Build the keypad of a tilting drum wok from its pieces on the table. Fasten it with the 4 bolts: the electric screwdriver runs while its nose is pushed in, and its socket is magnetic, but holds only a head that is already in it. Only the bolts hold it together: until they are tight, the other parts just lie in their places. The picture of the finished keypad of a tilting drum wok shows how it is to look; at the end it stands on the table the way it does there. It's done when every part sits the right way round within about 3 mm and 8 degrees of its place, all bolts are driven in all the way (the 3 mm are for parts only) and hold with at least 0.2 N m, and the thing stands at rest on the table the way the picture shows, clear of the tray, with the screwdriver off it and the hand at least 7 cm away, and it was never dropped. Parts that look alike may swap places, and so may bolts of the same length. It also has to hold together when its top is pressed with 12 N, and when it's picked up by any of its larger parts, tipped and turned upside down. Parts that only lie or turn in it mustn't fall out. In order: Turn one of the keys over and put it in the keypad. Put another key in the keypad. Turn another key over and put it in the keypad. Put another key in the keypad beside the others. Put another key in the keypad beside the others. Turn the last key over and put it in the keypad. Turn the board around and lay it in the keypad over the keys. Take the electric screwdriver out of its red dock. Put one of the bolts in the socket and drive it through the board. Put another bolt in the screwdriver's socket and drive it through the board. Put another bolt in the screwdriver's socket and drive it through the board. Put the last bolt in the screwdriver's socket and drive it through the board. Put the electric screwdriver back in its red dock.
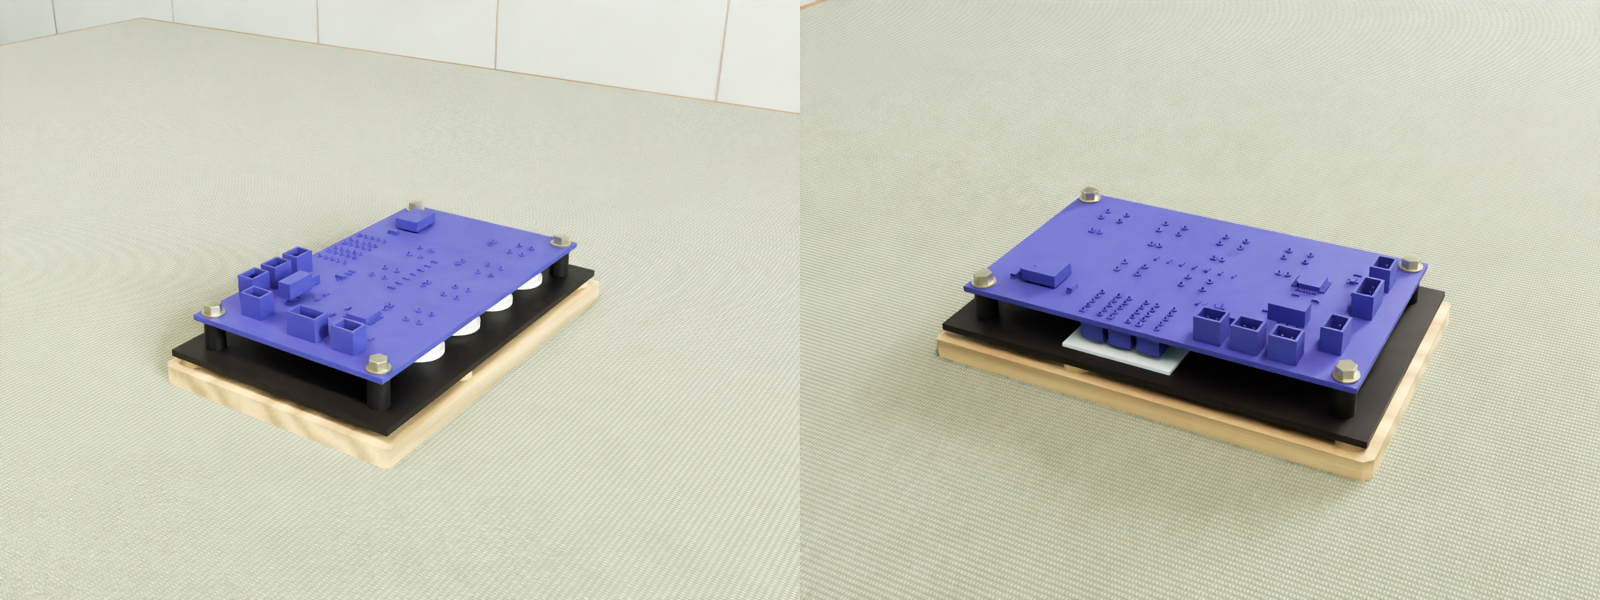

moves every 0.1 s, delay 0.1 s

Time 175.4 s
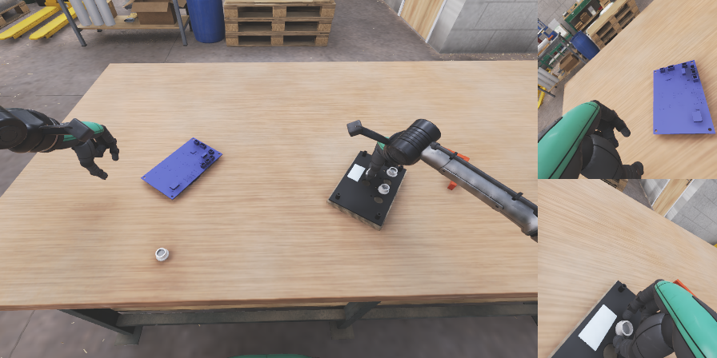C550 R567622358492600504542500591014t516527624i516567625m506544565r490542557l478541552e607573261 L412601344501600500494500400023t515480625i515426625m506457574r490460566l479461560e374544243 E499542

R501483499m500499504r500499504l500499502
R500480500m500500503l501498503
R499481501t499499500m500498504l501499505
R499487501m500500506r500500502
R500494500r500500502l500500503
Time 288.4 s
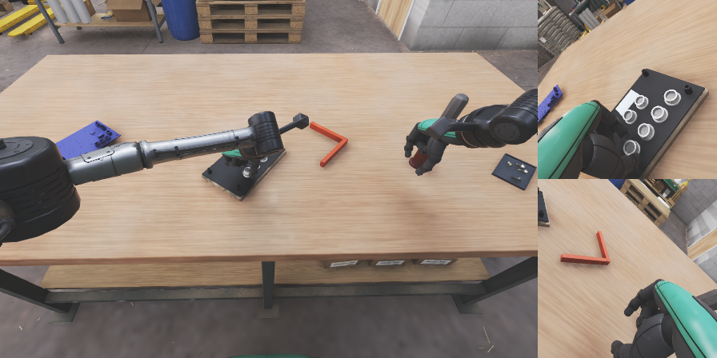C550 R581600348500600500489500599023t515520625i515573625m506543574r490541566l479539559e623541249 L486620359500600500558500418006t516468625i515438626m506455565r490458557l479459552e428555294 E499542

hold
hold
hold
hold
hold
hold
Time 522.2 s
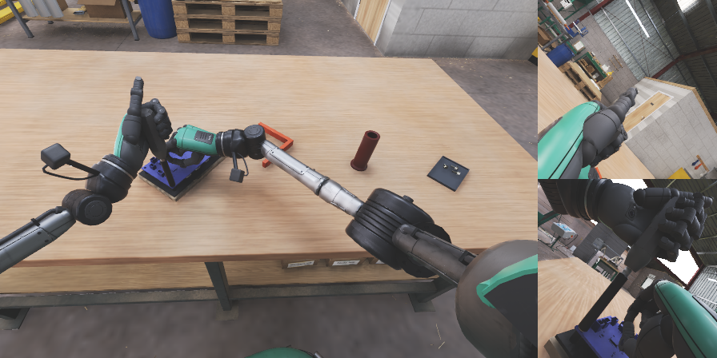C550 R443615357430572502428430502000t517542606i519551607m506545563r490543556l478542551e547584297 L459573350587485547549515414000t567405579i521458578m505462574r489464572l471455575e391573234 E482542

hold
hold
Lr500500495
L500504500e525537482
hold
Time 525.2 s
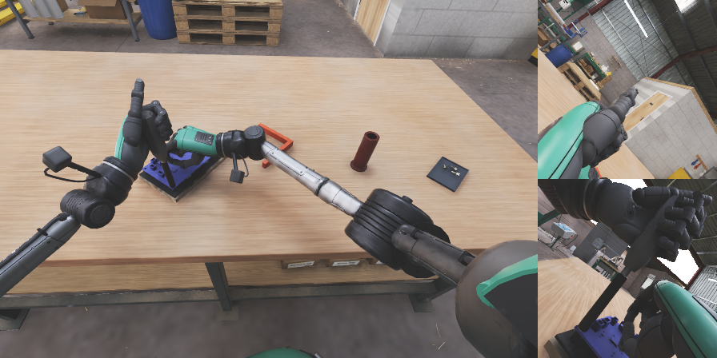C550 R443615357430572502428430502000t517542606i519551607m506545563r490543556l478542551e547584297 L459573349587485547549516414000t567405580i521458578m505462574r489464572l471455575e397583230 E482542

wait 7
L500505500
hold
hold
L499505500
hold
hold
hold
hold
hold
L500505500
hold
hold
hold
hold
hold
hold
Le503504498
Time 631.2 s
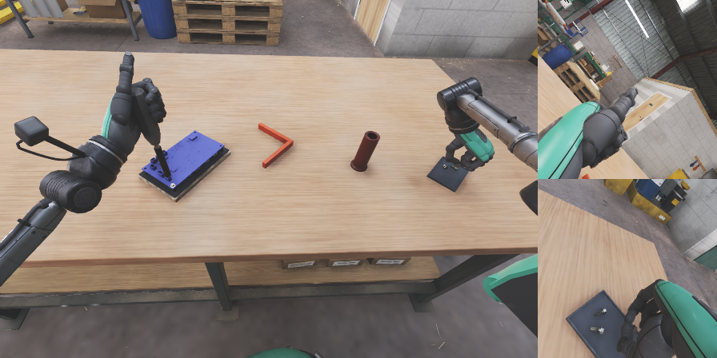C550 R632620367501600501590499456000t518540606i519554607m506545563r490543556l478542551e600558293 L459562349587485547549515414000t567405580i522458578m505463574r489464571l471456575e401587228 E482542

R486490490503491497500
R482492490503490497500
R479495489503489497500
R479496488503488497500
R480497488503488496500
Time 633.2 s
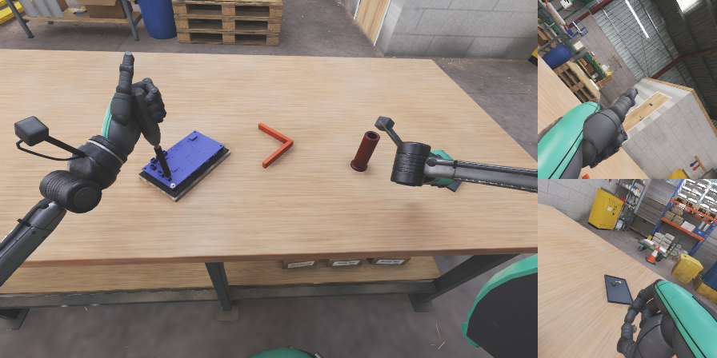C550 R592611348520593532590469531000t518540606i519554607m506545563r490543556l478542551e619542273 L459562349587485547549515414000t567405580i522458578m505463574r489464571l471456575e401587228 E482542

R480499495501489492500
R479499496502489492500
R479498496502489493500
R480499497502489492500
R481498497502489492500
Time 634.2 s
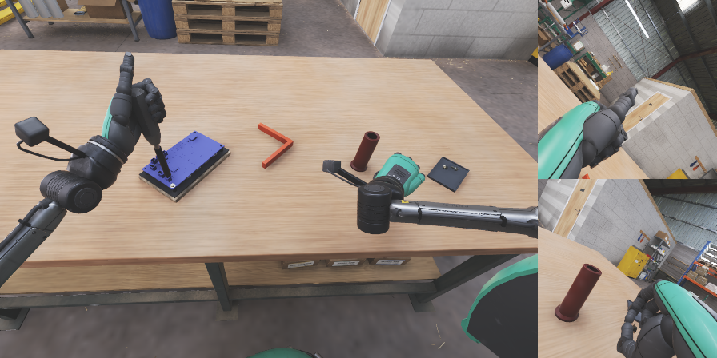C550 R571609345530583548560445558000t518540606i519554607m506545563r490543556l478542551e615553276 L459562349587485547549515414000t567405580i522458578m505463574r489464571l471456575e401587228 E482542

R482498496501489492500
R481498496502489493500
R480498496502490492500
R479497496501490492500
R482496497501492493500
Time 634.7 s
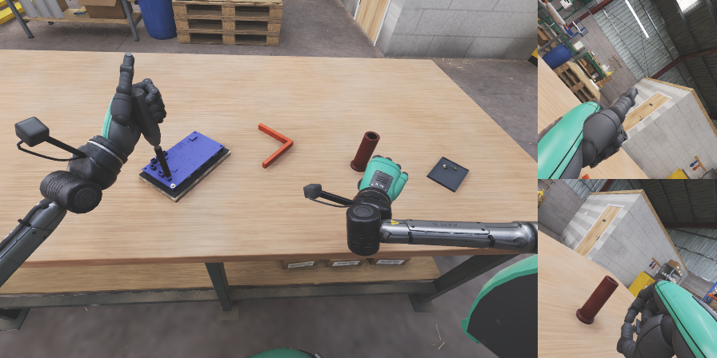C550 R561608343532577556539436566000t518540606i519554607m506545563r490543556l478542551e613558276 L459562349587485547549515414000t567405580i522458578m505463574r489464571l471456575e401587228 E482542

R490497498501495496500
hold
hold
hold
hold
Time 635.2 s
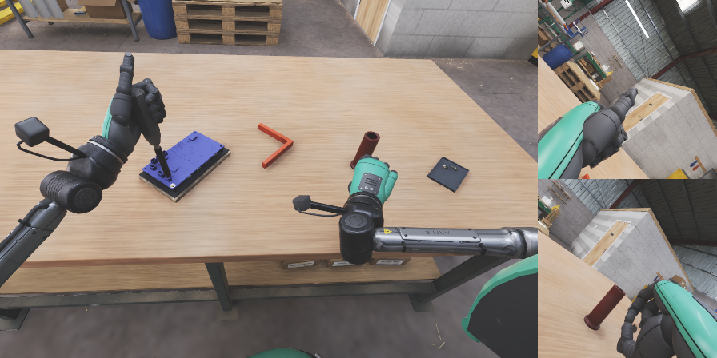C550 R557607343532574559529433568000t518540606i519554607m506545563r490543556l478542551e612560277 L459562349587485547549515414000t567405580i522458578m505463574r489464571l471456575e401587228 E482542

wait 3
R495500499500498497500 L501499500
R487500498500494493500
R481499497500492491500 L501499500
R479497498500492490500
R479497498500493489500
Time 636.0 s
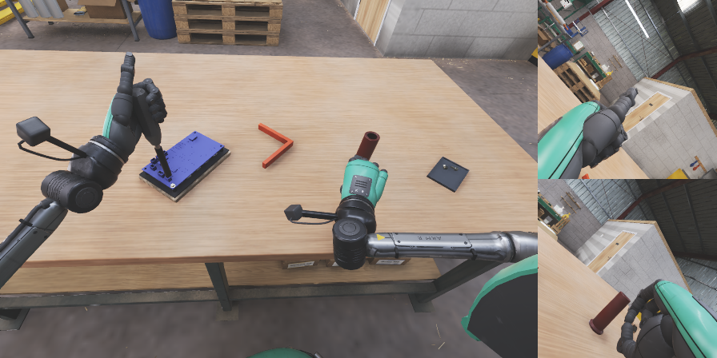C550 R551607342535571561516431570000t518540606i519554607m506545563r490543556l478542551e610563277 L459562349587485547549515414000t567405580i522458578m505463574r489464571l471456575e401587228 E482542

R479497499500493489500
R480498499500492489500
R481498500500492489500
R481498500500493489500i504485487
R479498499500493489500
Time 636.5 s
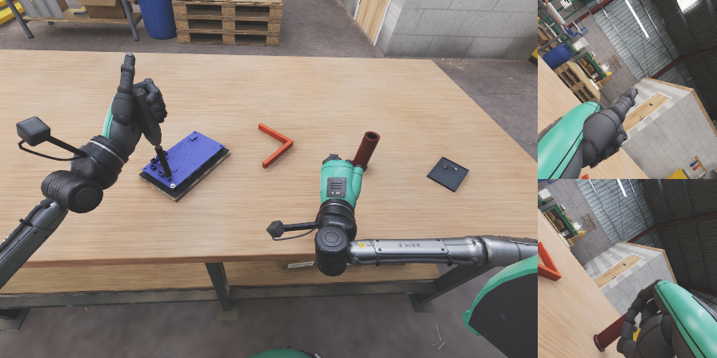C550 R541605342540563566492430571000t518540606i519554607m506545563r490543556l478542551e606569280 L459562349587485547549515414000t567405580i522458578m505463574r489464571l471456575e401587228 E482542

R479498499500493489500
R480498498500493489500e491505508
R481498498500493489500
R480497498500493489500
R479497498500493489500
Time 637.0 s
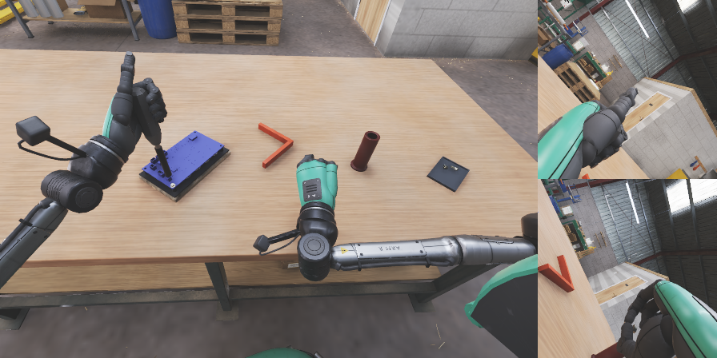C550 R530604341544554572470434569000t518540606i519554607m506545563r490543556l478542551e600572283 L459562349587485547549515414000t567405580i522458578m505463574r489464571l471456575e401587228 E482542

R480497498500492489500
R480498498499492489500
R480498499499493489500
R481498499500493489500
R482499498500493489500
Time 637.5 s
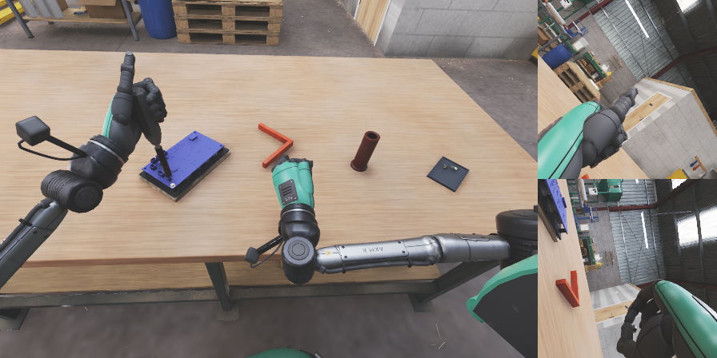C550 R519602341545546577448443564000t518540606i519554607m506545563r490543556l478542551e595575286 L459562349587485547549515414000t567405580i522458578m505463574r489464571l471456575e401587228 E482542

R482498499500493489500
R482498500499494488500e490500509
R481498501499494488500
R480498503499495488500
R480499504499495488500 L501499500
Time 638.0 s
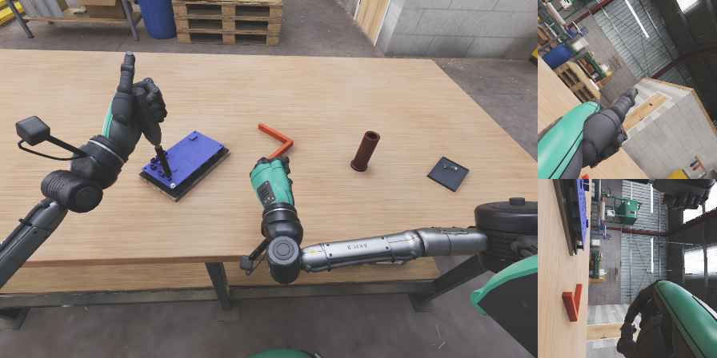C550 R509601341544537582430457557000t518540606i519554607m506545563r490543556l478542551e589576290 L459562349587485547549515414000t567405580i522458578m505463574r489464571l471456575e401587228 E482542

R481498504499496488500t500511495 L502498500
R481497505499496488500 L504496501
R481497506499497487500 L507494503499501500500
R481497507499497487500 L511489506498501499500
R481498508499497488500 L515484508498501499500
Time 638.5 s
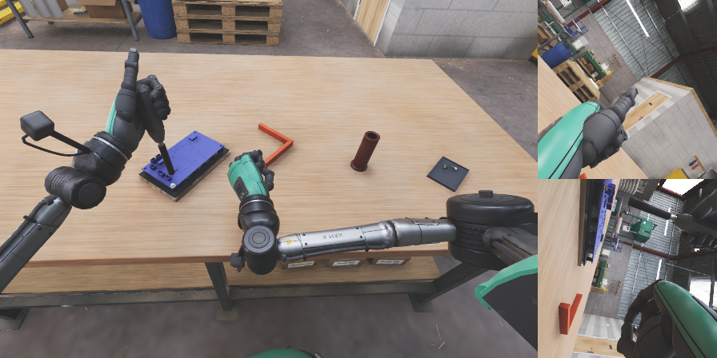C550 R499600344547527584419476553000t518540606i519554607m506545563r490543556l478542551e581578294 L461560350587485547548514414000t567405580i522458578m505463574r489464571l471456575e403588229 E482542

R481498508499497488500 L522480510497502499500
R481499507499497487500e482497510 L526476514496502498500e528508522
R482499506499497487500 L528474517496502497500
R483498506499497487500 L530473518496502497500m500499495
R484498506499497488500 L530475516496502498500
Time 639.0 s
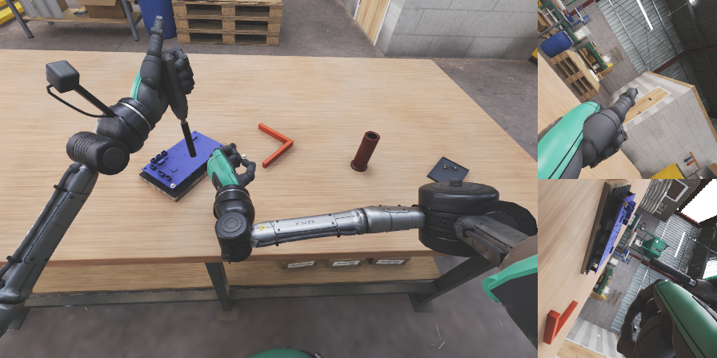C550 R489599348548517586413496549000t518540606i519554607m506545563r490543556l478542551e571578299 L474549357588483544546507411000t567405580i522458578m505463574r489464571l471456575e415592239 E482542

R484498506499497489500 L527478514496502498500
R485498504499497490500 L521484511497502499500
R487496503499498492500 L515491507498501499500
R489495503499498494500 L510496504
R492496503500499495500 L506499502499500500500
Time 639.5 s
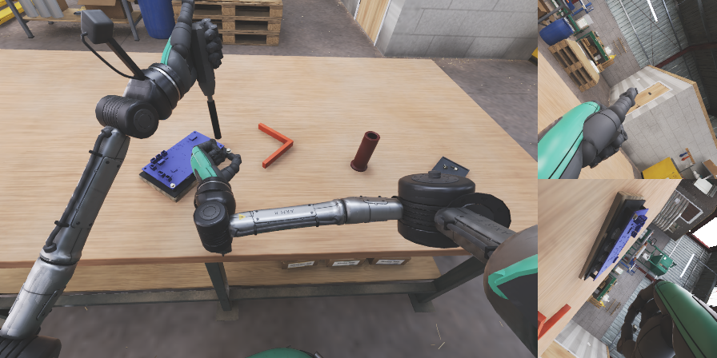C550 R481598351547510588412513545000t518540606i519554607m506545563r490543556l478542551e564577301 L485541364589482542543501410000t567405580i522458578m505463573r489464571l471456575e428591250 E482542

R495496502500499497500 L503500501
R497497500 L502501500
hold
R500499499500500499500 L500500499
hold
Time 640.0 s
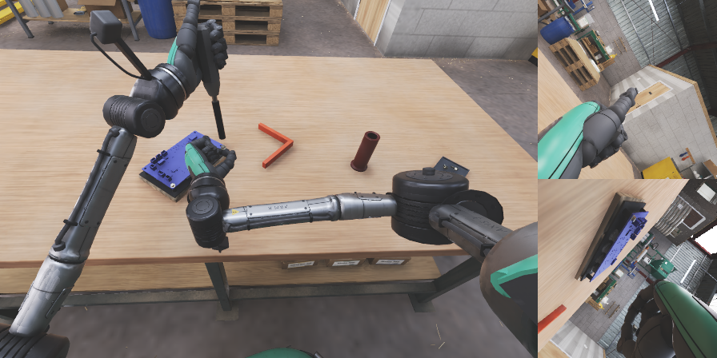C550 R479596351546508588412517544000t518540606i519554607m506545563r490543556l478542551e561576302 L487542364589482542543500410000t567405580i522458578m505463573r489464571l471456575e430591251 E482542

R500499499500500500500
hold
hold
R500500500
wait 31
Rt500510496
hold
hold
hold
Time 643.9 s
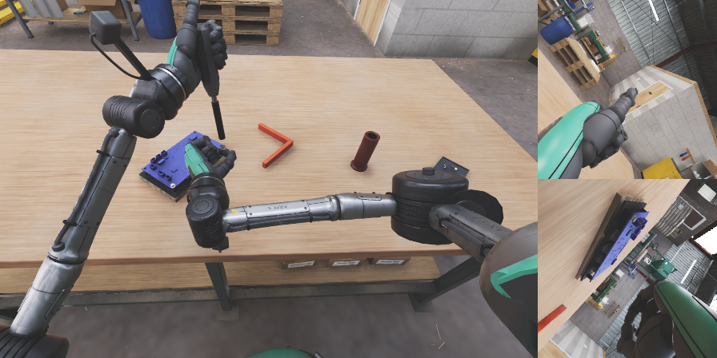C550 R479596351546508588412517544000t518540606i519554607m506545563r490543556l478542551e561576302 L486542364589482542543500410000t567405580i522458578m505463573r489464571l471456575e430591251 E482542

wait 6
L500499499500501500500
L500498499500502500500
L500498497500505500500
L501498494500509500500
L503497491501512499500
L500499493501511499500
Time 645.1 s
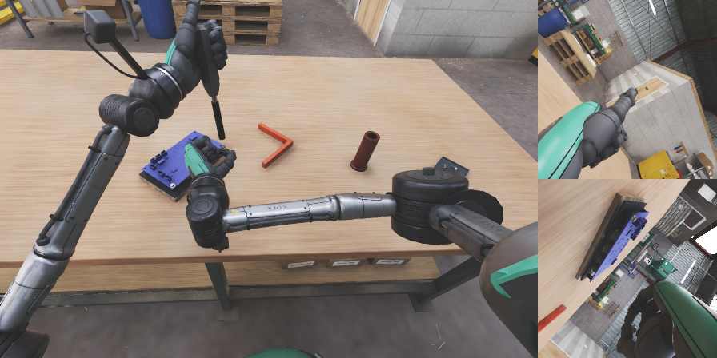C550 R479596351546508588412517544000t518540606i519554607m506545563r490543556l478542551e561576302 L487541363592481535536500407000t567405580i522458578m505463573r489464571l471456575e423587252 E482542

L497502495500510499500e476482503
L496502495500513499500e501500500
L500500492501517499500r500499496
L501497489503518498500
L501498488503518498500
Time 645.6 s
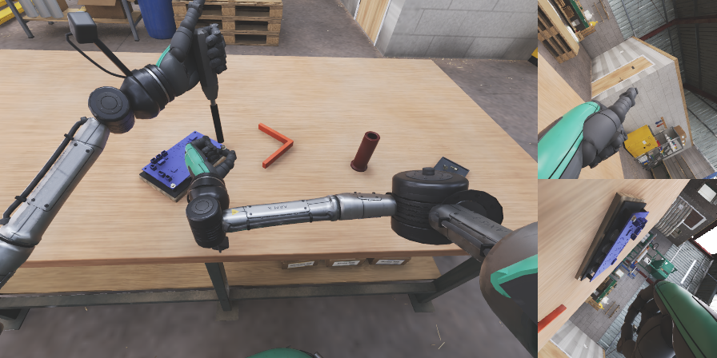C550 R479596351546508588412517544000t518540606i519554607m506545563r490543556l478542551e561576302 L487542359597478513514500401000t567405580i522458578m505463573r489464571l471456575e417582253 E482542

L500499489502517498500
L500499491501515498500
L501499493501511499500
L501499496501507500500
L501500498501504500500
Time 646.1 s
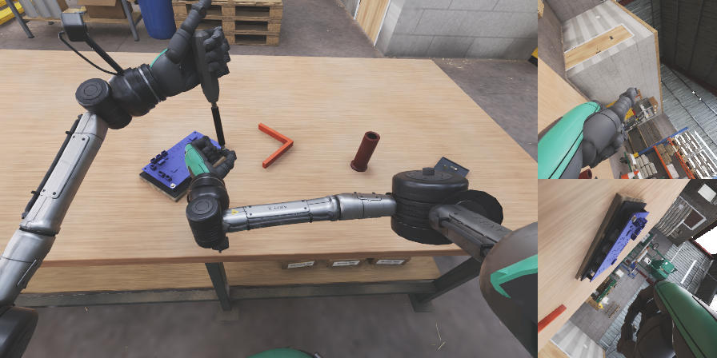C550 R479596351546508588412517544000t518540606i519554607m506545563r490543556l478542551e561576302 L487542353595473486486504401000t566405580i522458578m505463573r489464571l471456575e423584256 E482542

hold
hold
hold
hold
hold
hold
hold
hold
hold
hold
hold
hold
hold
Ri504485486
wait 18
R500498499499500498500
R501497499498499496500
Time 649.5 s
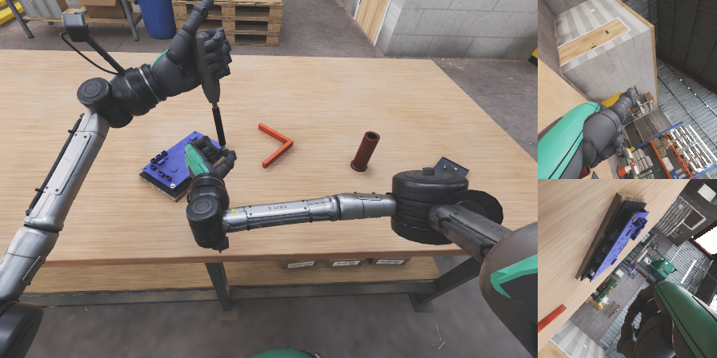C550 R479596351546508588412517544000t518540606i519554607m506545563r490543556l478542551e561576302 L487542352595473482483505402000t566405580i522458578m505463573r489464571l471456575e424583257 E482542

R500496499
R500497500499500499500
R500498500
R500498500
hold
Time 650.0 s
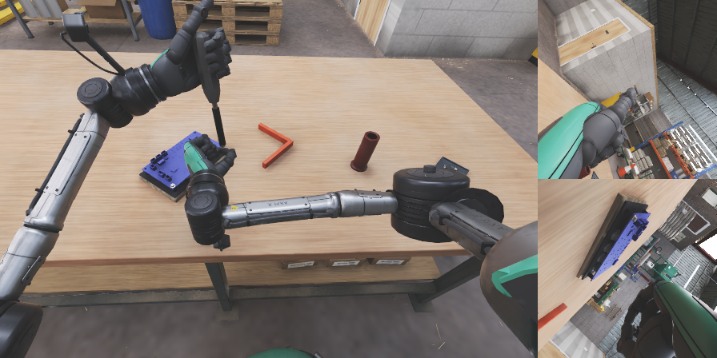C550 R479595351546508588412521543000t518540606i519554607m506545563r490543556l478542551e561575303 L487542352595473482483505402000t566405580i522458578m505463573r489464571l471456575e424583257 E482542

R501498500
R501499501
R501499501499500501500
R500499501495501502500
R500498500491501504500e501497503
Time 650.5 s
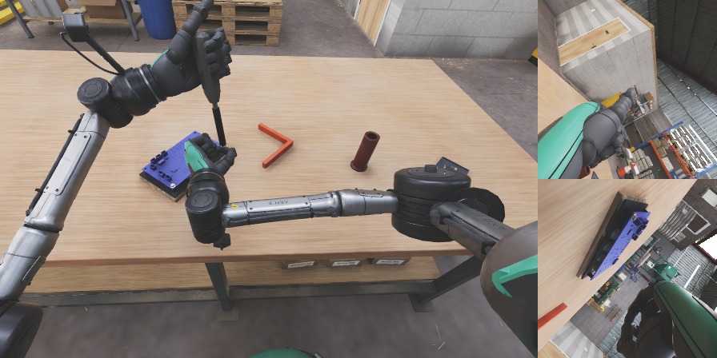C550 R479595352546509588412521543000t518540606i519554607m506545563r490543556l478542551e561575303 L487542352595473482483505402000t566405580i522458578m505463573r489464571l471455575e424583257 E482542

R499498499490501505500
R499498498490501505500
R499498498491501505500
R500499498492501504500
R500499499 Lr500499496
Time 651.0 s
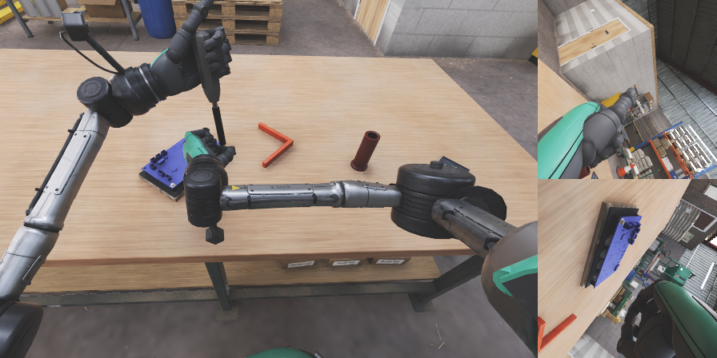C550 R479594351546527585411521541000t518540606i519554607m506545563r490543556l478542551e562574303 L487542352595473482483505402000t566405580i522458578m505463573r489465571l471456575e424583257 E482542

R500498500500500500500
R499499500502500499500
R499499500502500499500 Lm500499495
hold
R500499500501500500500
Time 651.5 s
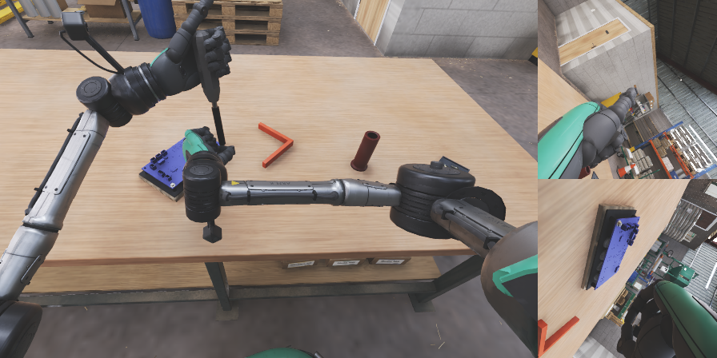C550 R479594351546529584411521541000t518539606i519554607m506545563r490543556l478542551e561574304 L487541352595473482483505402000t566405579i522458578m505463573r489465571l471456575e424583257 E482542

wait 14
Rt499510495
hold
hold
R500499499
hold
hold
hold
hold
hold
hold
hold
hold
hold
hold
hold
hold
R501500499
R501501499
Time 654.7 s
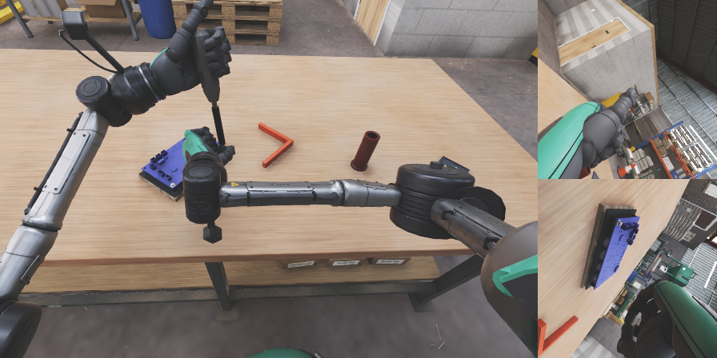C550 R479594351546529584411521541000t518539606i519554607m506545563r490543556l478542551e561574304 L487541352595473482483505402000t566405579i522458578m505463573r489465571l471456575e424583257 E482542

hold
hold
hold
hold
hold
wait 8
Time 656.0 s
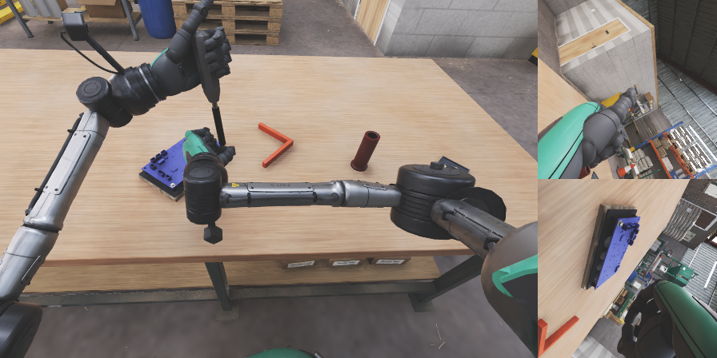C550 R479595351546529584411521541000t517539606i519554607m506545563r490543556l478542551e562574303 L487542352595473483483504402000t566405580i522458578m505463573r489465571l471456575e424583257 E482542

Rt501511496i504485487
hold
hold
hold
hold
hold
hold
hold
hold
hold
hold
hold
hold
hold
hold
hold
hold
hold
hold
hold
Rt501511495
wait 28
Rt502511495
hold
hold
hold
hold
hold
hold
hold
hold
hold
Ri504486487
hold
hold
hold
hold
hold
hold
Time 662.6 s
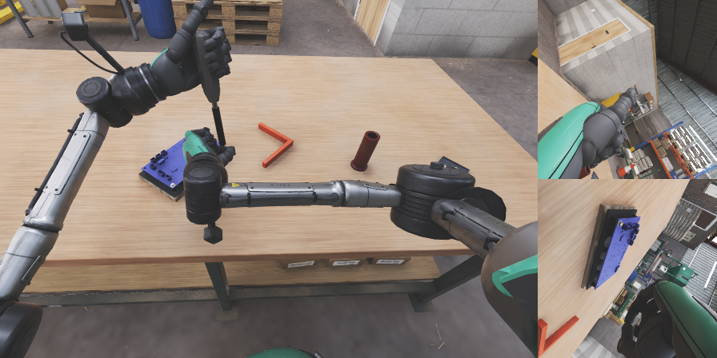C550 R479595351546529584411521541000t518539606i519554607m506545563r490543556l478542551e562574303 L487542352595473483483504402000t566405579i522458577m505463573r489465571l471456575e424583257 E482542

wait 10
Ri504486488
hold
R501500500t501507497i502490493
Rt500502499i500497498
Rt500499500i500501500
Rt500498500i499502500
Rt500498500i499503500
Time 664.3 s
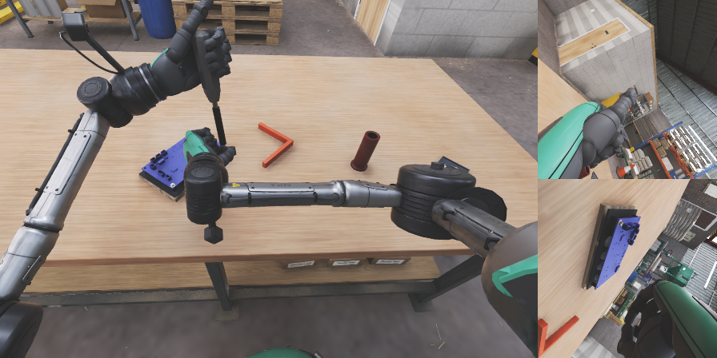C550 R479595351546529584411521541000t517539606i519554607m506545563r490543556l478542551e562574303 L487541352595473482483505402000t566405579i522458577m505463573r489465571l471456575e424583257 E482542

Rt500498500i500502500
Ri500502500m500500502r500499501l500499501
Rt500499500i500502501m500499505r500500503
Rt500498500i499503501m500498507r500499505l500499504
Rm500499507r500499503l501497505
Rt500497500i499502500m500500506r500498506l501498506
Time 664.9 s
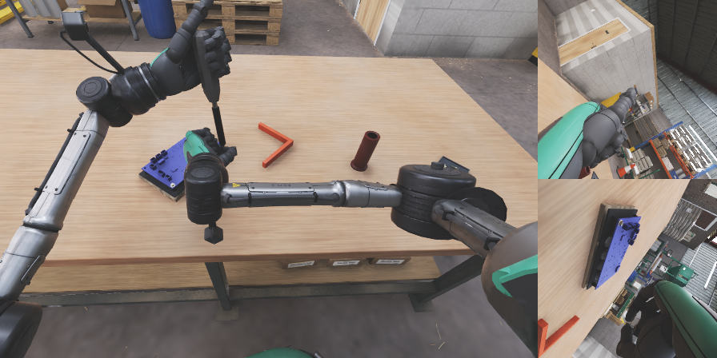C550 R479595351546529584411521541000t517536606i519558608m506543568r490543559l478541552e562574303 L487541352595473482483505402000t566405579i522458577m505463573r489465571l471456575e424583257 E482542

R500500499i500501500l501499504 L500497499
Rr500499504l500501503 L500494500
R499500497r500500502l500500502 L499488501
R497500495m500500501 L499484502e495491505
R494500489r500500501 L499484502
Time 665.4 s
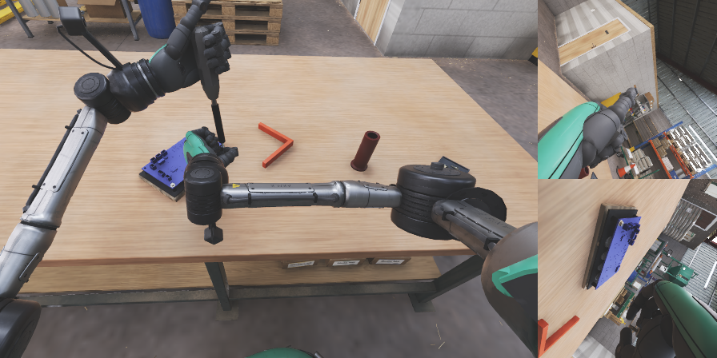C550 R479595351546529584411521541003t517533606i518560608m506543573r490540565l478539559e562574303 L487539352595473482483505402000t566405579i522458577m505463573r489465571l471456575e424582258 E482542

R492500485500500501500t500501500 L499488503
R491501484498500503500 L499495509500498502500
R491502489496501505500 L498499517501496503500
R491502497494501509500t500502499i500497499m500500499r500500499 L497504530501494505500
R493502505492501513500t501506497i501494497m500500497r500500497l501501498 L495507540501492506500
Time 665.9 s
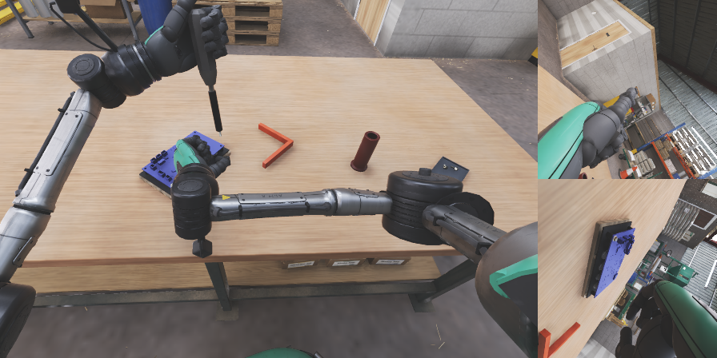C550 R475596345545533583411519541002t517534606i518560608m506543574r490540566l478539559e558577302 L486535357596475485485505401000t566405579i522458577m505463573r489465571l471456575e423578261 E482542

R496503511491501515500t501510495i502490495 L493509546501490507500
R497503515490502516500t501509495i502491495m500500497r500500497l501501497 L490511547501488508500
R496502515489502516500t501510495i502491495m500500497r500500497l501500497e507499500 L488511545502485509500
R495502514489502516500t501510495i501492496m500500497r500500497 L486512542502483508500e509478514
R495502514489502516500i501491496m500500497r500500497l500500498 L485513540502481507500e507479511
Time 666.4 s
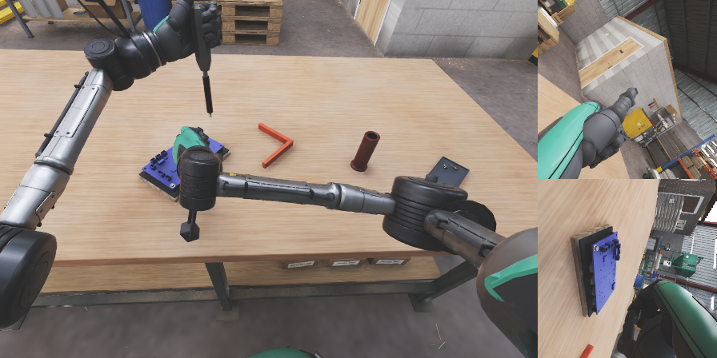C550 R472599350536557574409502542000t518541603i520553604m507543570r490540562l479540556e560578301 L482541380599486502503506400000t566405579i522458577m505463573r489465571l471456575e431566272 E482542

R496503515489503516500t501510495i500490496m500500497r500500497l500500498 L484514538502480506500e507480510
R497502515489504516500t501511494m500500497l500500498 L484514532503480504500
R497503515488504515500t502512493i501489494m500500497r500501497l500501498 L482515526503480502500e509496503
R497503514488503515500t503513493l500501498 L480516519504480500500
R496503513489503515500i502489493m500501498 L479517512504480499500e504514495
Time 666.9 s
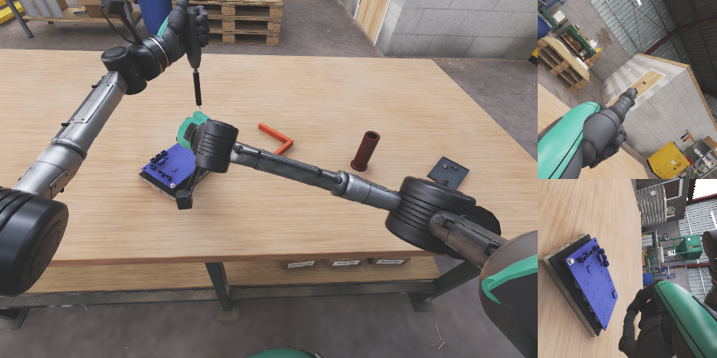C550 R469601357521579557414487549000t517542605i520552606m507543565r490540558l479540553e562579300 L473549399594492534535512407000t566405579i522458577m505463573r489465571l471456575e436558276 E482542

R496503514489504515500t503513492i502488493r499501499l500501499 L480520503504482497500
R495502515488504515500t503513492m500501499 L481519497504484497500r500499496e503531486
R495504515487505514500m500501499r499501499l500501499 L485521494503488497500
R496504516487505514500t503514491r500502499 L491520495502492498500e506518492
R496503515487505513500i502487492 L497518497
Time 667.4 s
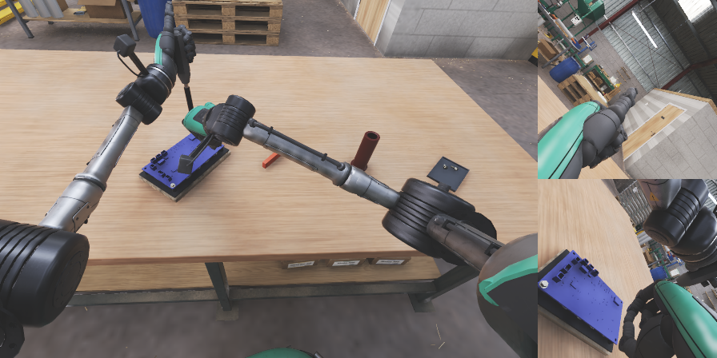C550 R466604364501593537423477559000t517542605i520551607m507545563r490542556l478541551e561580300 L462559402580486559561516422000t566405579i522458577m505463573r489465571l471456575e438570272 E482542

R498503515486505513500r500501500 L500516499501499500500
R498503515486505513500 L501510500
R497504515486505513500t503515491 L501504500e499497502
R497505515486505512500
R497504515486505512500
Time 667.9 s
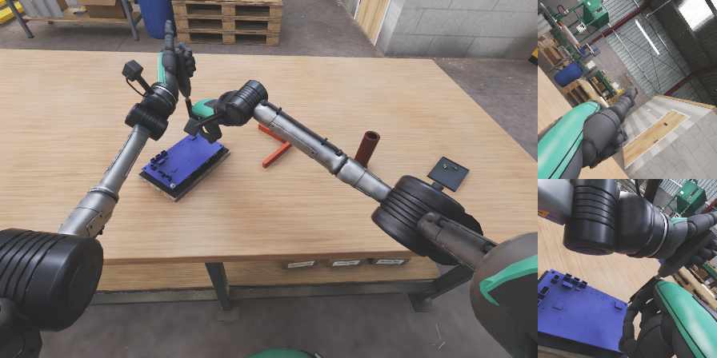C550 R463606371481597513434478572000t517542606i520551607m507545563r490543556l478542551e557579300 L462566402577484561563517424000t566405579i522458577m505463573r489465571l471456575e441571271 E482542

R497504515486505512500
R497505515486505512500
R497506515485505511500
R497505514485505510500
R497505514485505510500
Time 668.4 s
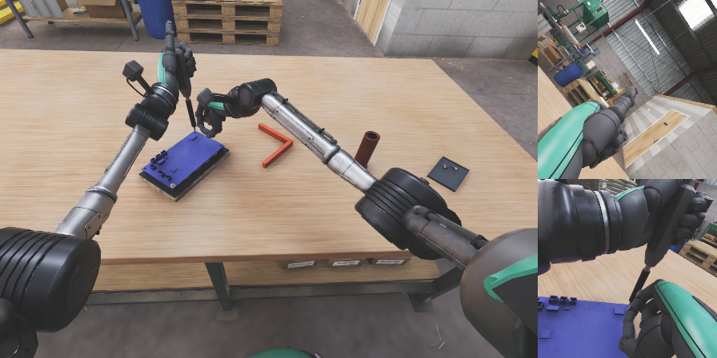C550 R460609379461591489445486582000t517542606i520551607m507545563r490543556l478542551e550577302 L461566402577484561563516424000t566405579i522458577m505463573r489465571l471456575e441571271 E482542

R497506514486504509500
R497509512488504508500
R498511508491503506500
R499515504495502503500
R499516501498501501500
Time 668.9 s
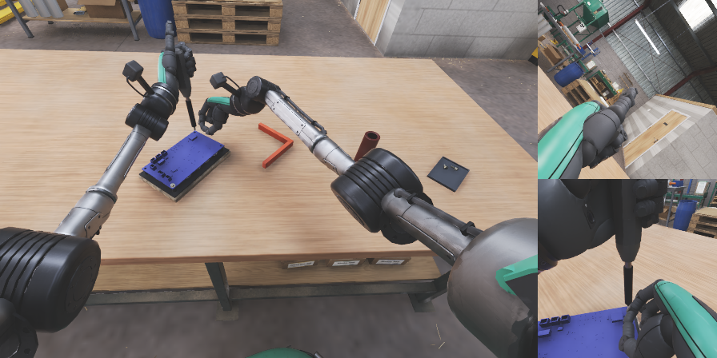C550 R458613384447580472452499588000t517542606i520551607m507545563r490543556l478542551e539571305 L461566402577484561563516424000t566405579i522458577m505463573r489465571l471456575e441571271 E482542

R500516500
R500511500
R500506500
hold
hold
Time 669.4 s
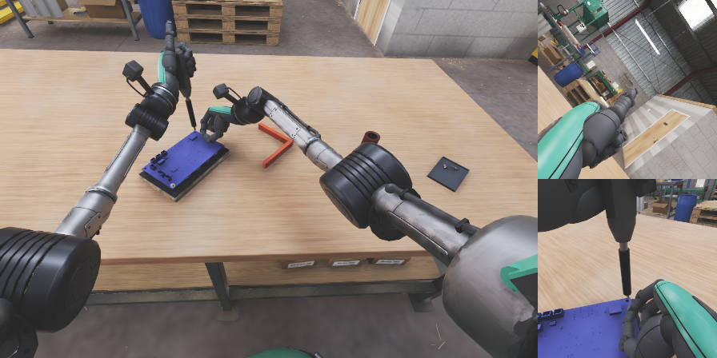C550 R458620385446579471453500588000t517542606i520551607m507545563r490543556l478542551e535569305 L461566402577484561563516424000t566405579i522458577m505463573r489465571l471456575e441571271 E482542

hold
hold
hold
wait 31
L500500500
L500501500
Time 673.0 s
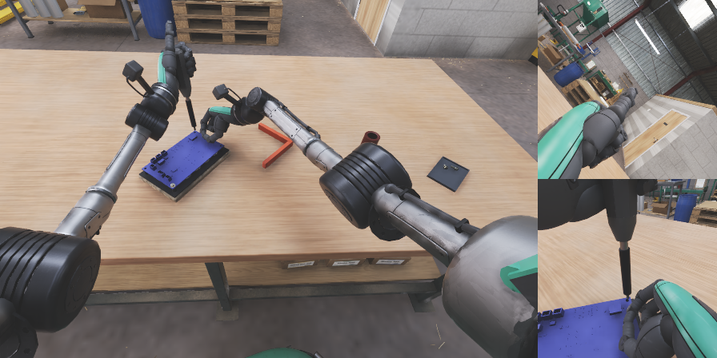C550 R458620385446579471453500588000t517542606i520551607m507545563r490543556l478542551e535569305 L461566402577484561563516424000t566405579i522458577m505463573r489465571l471456574e441571271 E482542

L500501500e497498501
L499502500
L499502500
L500501501
hold
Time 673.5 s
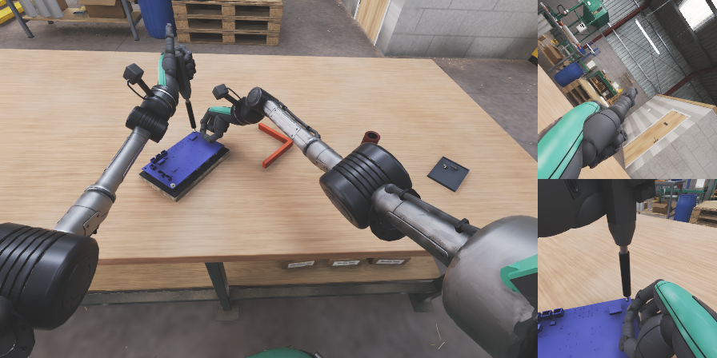C550 R458620385446579471453500588000t517542606i520551607m507545563r490543556l478542551e535569305 L461568402577484561563516424000t566405579i522458577m505463573r489465571l471456574e440570272 E482542

hold
hold
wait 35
L500499499
hold
L500499499
